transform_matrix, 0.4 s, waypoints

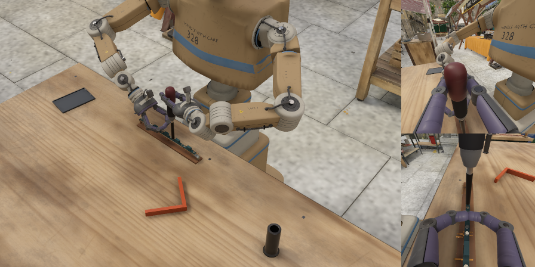R 372 38 56, 1 86 -50, 100 -1 0, 0, tips 0 -6 130, 0 5 130. L 350 72 223, -38 -91 -14, -92 39 1, 13, tips 0 -7 150, 0 -37 157. Base. Camera 1220 992 1178, -55 -50 -67, -67 74 -1
right matrix: 0.003 1.000 0.009 0.372 0.505 -0.009 0.863 0.038 0.863 0.002 -0.505 0.056; gripper: 0.000; thumb: 0.000 -0.006 0.130; index: 0.000 0.005 0.130
left matrix: -0.044 -0.923 -0.383 0.350 -0.129 0.386 -0.914 0.072 0.991 0.009 -0.136 0.223; gripper: 0.013; thumb: 0.000 -0.007 0.150; index: 0.000 -0.037 0.157
base: 0.000 0.000 0.000

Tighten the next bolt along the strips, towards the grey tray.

right matrix: -0.005 1.000 0.005 0.372 0.502 -0.002 0.865 0.039 0.865 0.006 -0.502 0.056; thumb: 0.000 -0.005 0.128; index: 0.000 0.001 0.128
left matrix: -0.036 -0.937 -0.347 0.350 -0.134 0.349 -0.928 0.072 0.990 0.013 -0.138 0.222; gripper: 0.000; thumb: 0.006 -0.057 0.110; index: -0.006 0.025 0.141
base: 0.000 0.000 0.001
